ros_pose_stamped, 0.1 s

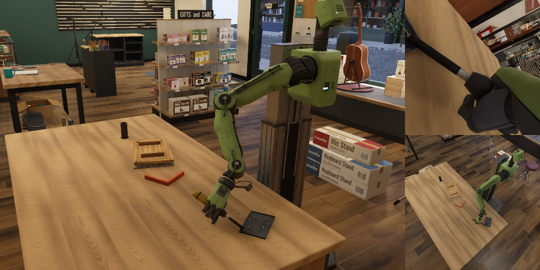R 251 -700 13, -22 -43 -88, 70 -70 16, 0, tips 35 64 102, 20 38 67, 6 37 67, -9 34 61. Base. Camera 1196 -1280 750, -81 47 -34, 50 87 1
pose: {position: {x: 0.2510, y: -0.7001, z: 0.0134}, orientation: {x: 0.901, y: 0.355, z: -0.188, w: 0.163}}
gripper: {position: 0.0000}
thumb: {thumb_x: 0.0352, thumb_y: 0.0642, thumb_z: 0.1024}
index: {index_x: 0.0199, index_y: 0.0380, index_z: 0.0672}
middle: {middle_x: 0.0056, middle_y: 0.0366, middle_z: 0.0673}
ring: {ring_x: -0.0095, ring_y: 0.0343, ring_z: 0.0611}
base: {forward: 0.0000, left: 0.0000, turn_left: 0.000}

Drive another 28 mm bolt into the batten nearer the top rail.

pose: {position: {x: 0.2522, y: -0.6985, z: 0.0140}, orientation: {x: 0.902, y: 0.354, z: -0.187, w: 0.162}}
thumb: {thumb_x: 0.0347, thumb_y: 0.0654, thumb_z: 0.1017}
index: {index_x: 0.0207, index_y: 0.0460, index_z: 0.0572}
middle: {middle_x: 0.0056, middle_y: 0.0444, middle_z: 0.0609}
ring: {ring_x: -0.0101, ring_y: 0.0415, ring_z: 0.0542}
